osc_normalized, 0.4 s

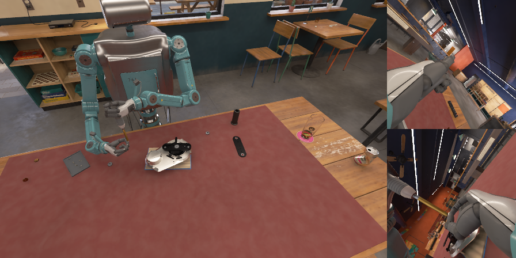R 437 -115 155, -14 95 28, 99 15 -1, 0, tips 19 41 106, 19 53 108, 7 45 63. L 422 -181 368, -16 -98 8, -99 16 -4, 0, tips 65 -95 79, 22 -40 74, 5 -39 73. Base. Camera 1103 17 850, -67 21 -71, 29 96 1

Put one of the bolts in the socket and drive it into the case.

[0.000, -0.003, -0.025, 0.000, 0.000, 0.000, 1.00, 0.000, 0.000, 0.000, 0.000, 0.000, 0.000, 0.000, 0.000, 0.000, 0.000, 0.000, 0.000, 0.000, 0.000, 0.000, 1.00, 0.000, 0.000, 0.000, 0.000, 0.000, 0.000, 0.000, 0.000, 0.000, 0.000, 0.000, 0.000]
